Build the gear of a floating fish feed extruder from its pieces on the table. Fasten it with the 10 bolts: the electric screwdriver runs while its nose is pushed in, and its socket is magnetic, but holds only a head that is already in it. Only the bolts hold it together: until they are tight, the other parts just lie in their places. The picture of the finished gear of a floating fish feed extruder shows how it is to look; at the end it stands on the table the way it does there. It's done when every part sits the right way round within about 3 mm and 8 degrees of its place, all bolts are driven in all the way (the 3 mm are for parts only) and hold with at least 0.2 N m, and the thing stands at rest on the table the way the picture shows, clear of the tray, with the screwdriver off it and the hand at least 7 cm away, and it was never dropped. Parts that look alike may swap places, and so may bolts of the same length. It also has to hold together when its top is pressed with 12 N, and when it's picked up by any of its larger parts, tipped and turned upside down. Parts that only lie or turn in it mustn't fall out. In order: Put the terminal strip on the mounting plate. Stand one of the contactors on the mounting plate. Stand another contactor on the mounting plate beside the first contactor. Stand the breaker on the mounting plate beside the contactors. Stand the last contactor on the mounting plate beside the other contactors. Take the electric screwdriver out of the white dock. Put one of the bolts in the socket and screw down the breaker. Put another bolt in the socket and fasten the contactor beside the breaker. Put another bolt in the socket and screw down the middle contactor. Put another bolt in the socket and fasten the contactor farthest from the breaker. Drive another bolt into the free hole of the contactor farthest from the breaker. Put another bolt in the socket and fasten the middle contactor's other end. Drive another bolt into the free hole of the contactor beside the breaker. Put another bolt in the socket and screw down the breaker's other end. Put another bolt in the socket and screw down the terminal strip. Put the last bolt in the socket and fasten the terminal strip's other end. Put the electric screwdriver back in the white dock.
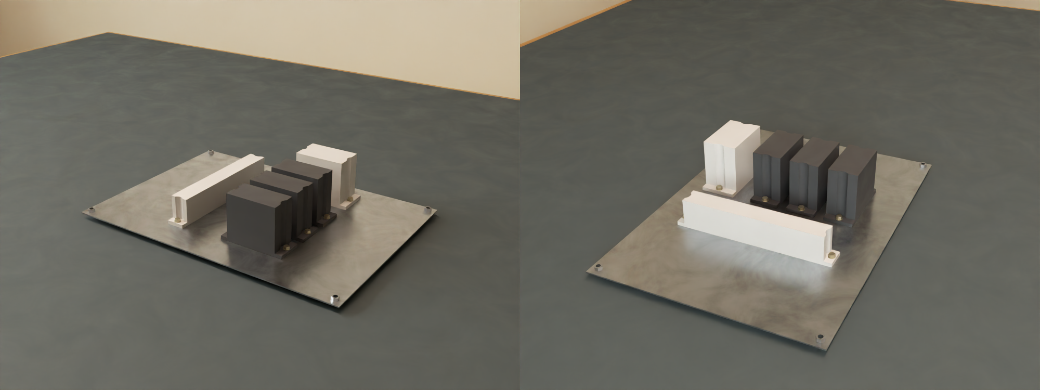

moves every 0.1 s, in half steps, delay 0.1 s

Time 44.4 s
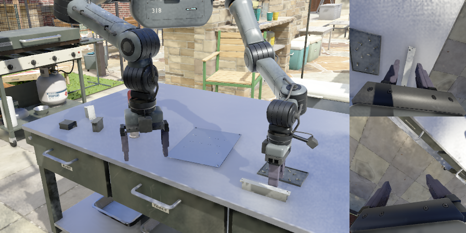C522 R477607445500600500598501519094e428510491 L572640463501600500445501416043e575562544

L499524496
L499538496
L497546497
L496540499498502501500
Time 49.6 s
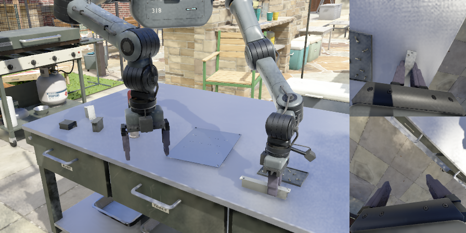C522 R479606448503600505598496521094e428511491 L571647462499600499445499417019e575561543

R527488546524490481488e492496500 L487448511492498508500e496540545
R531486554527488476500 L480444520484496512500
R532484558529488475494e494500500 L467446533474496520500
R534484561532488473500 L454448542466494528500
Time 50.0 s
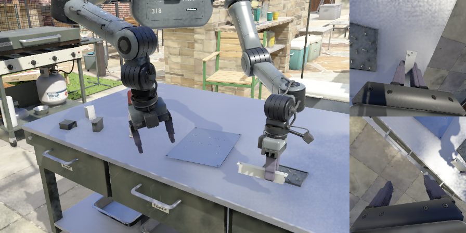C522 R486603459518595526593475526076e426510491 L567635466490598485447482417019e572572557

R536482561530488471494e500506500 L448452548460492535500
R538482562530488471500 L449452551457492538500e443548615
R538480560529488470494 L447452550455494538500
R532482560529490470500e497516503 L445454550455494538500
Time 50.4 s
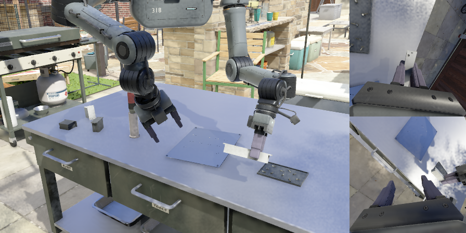C522 R494599473534580549582449526064e426514492 L556624478467583454462444426019e560582582

R528480559529490468494 L444448547456494540500e434510601
R530480558529490468500 L447448546456494540500
R533480556527492468495 L448448548456496540500e451496592
R535480557527492468500 L448446555454496542500e472490598
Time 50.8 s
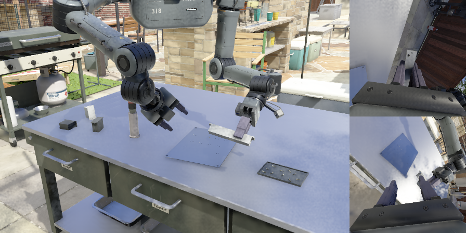C522 R501595486547558567565426518053e426518493 L544613489450551430486416448019e548583603

R534480559527494468494 L452446558454498542500e474486590
R533476556525494467500 L458444557456498542500e481482580
R527478548523496469496 L459446555458498541500e492482568
R524484542520498472500 L459448553459500539500e495482559
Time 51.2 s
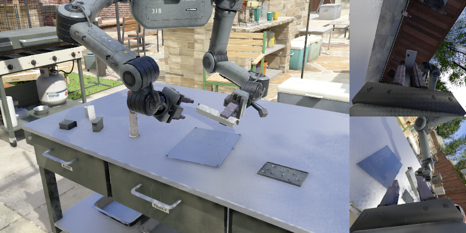C522 R508590498555531578544410504043e427526495 L534601501442510419515404478019e544579622

R518490534516498479500 L463458546467500533500
R515492521510498486500 L473472530477500523500
R510496509506500493500 L486484513486500513500
R503498503503500497500 L495494503
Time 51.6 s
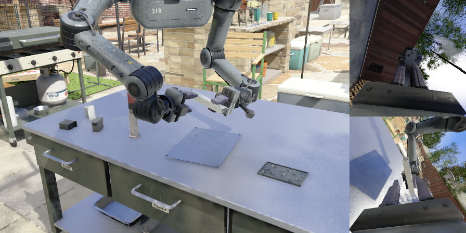C522 R511589503557518580534406497043e428530496 L529594509442485420532405495019e542577627

R499500502501500498503 L498498501498500501500
R500500500500500500500
hold
hold
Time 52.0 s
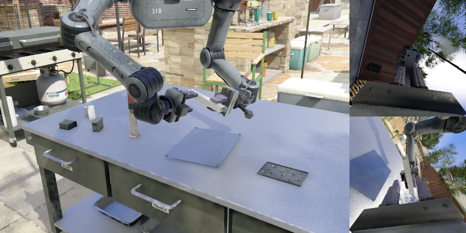C522 R511589504557517580533406496046e428530496 L528594509442483420532405497019e542577627

R500500500500500500495
hold
hold
R500500500500500500505
hold
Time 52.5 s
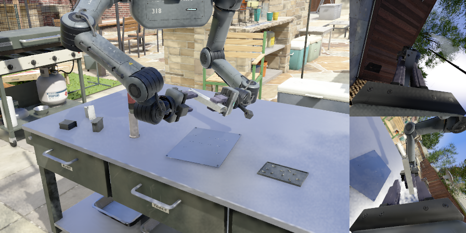C522 R511589504557517580533406496041e428530496 L528594509442483420532405496019e542577627

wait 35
R501500502
R508502508
R516504519
R522506526499500502500
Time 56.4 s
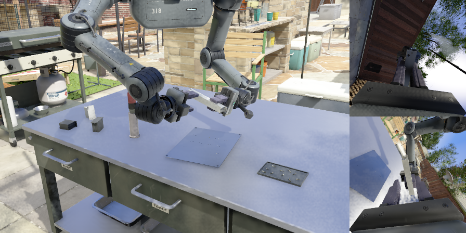C522 R513589506557517580533406496041e428532497 L528594509442483420532405496019e542577627

R523506529
R522506526
R521506524
R519506524
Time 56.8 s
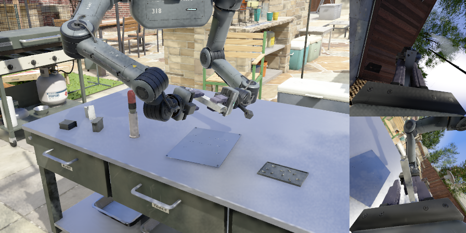C522 R518590512557518580534406497041e427536499 L528594509442483420532405496019e542577627

R516508525
R513506520
R510504515
hold
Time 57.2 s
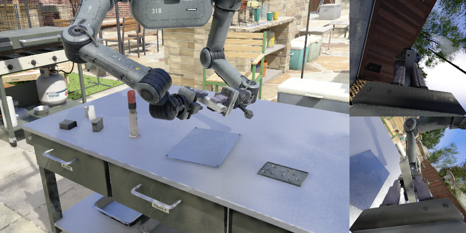C522 R521592516557518580534406497041e427539501 L528594509442483420532405496019e542577627

R502500501
R500500500498500499466
hold
hold
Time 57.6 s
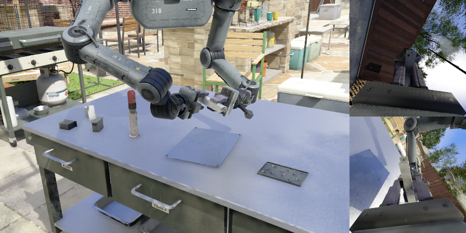C522 R522592517557518580534406497037e427540501 L528594509442483420532405496019e542577627

hold
hold
hold
hold
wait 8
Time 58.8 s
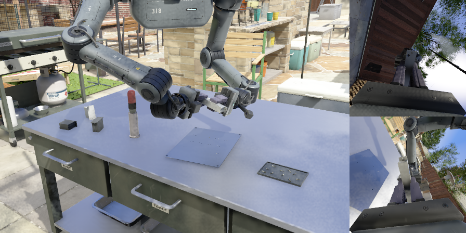C522 R522591517557518580533406497018e427540501 L528594509442484420532405496019e542577627

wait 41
L500498500501500502520
hold
L502498499500500500500
hold
L500502500
L502502507
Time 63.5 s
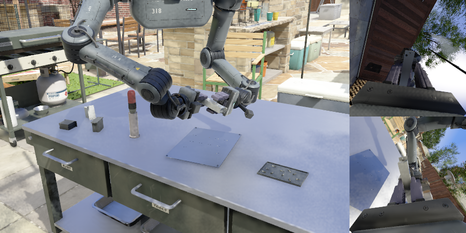C522 R522592517557518580534406497018e427540501 L529594509442484420532405496039e542577627

L510504517
L520506532
L531508546
L548506546
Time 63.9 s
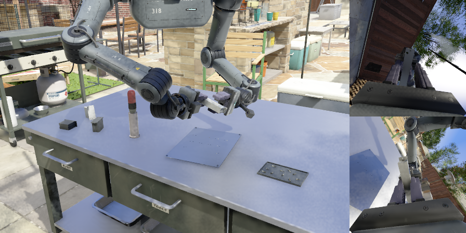C522 R522592517557518580534406497018e427540501 L532595514443484420532405496039e544576632

L565502538
R496500491e500488494 L572502525e562496523
R487498480498500501500 L570502516
R483512485484498506500 L557502511
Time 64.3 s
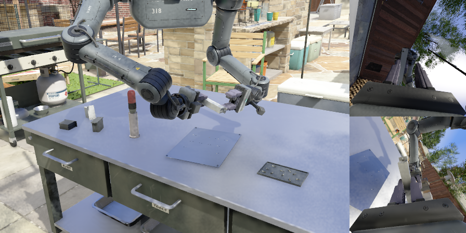C522 R521592516557518580534406498018e427537500 L546596522442484420532405496039e556575636

R486538505464496511500 L539500508
R492556529450494516500 L521500506
R496562545445492521500
R500562548443490520500
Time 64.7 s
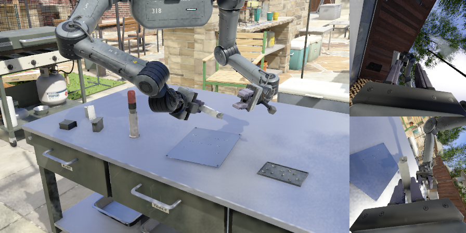C522 R518601518551546573543413526018e421536500 L554596523442484420532405496039e560575636

R500564546443490520500 L500500500
R503564542444488523500
R504564540446486525500e557494488
R504562538446484525500
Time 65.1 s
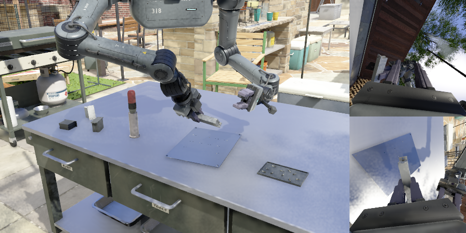C522 R519615529534580549551441562018e428536499 L554596523443484420532405496039e560575637

R500560537447482527500
R499556537451482528500
R501552535454484527500
R501542529461488523500
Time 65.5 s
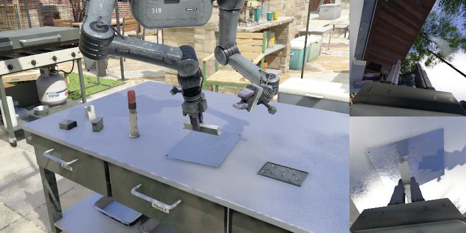C522 R519628537511598516549480585018e451538501 L554596523443484420532405496039e560575636

R497528520473490516500
R495516511487494511500
hold
R500502500
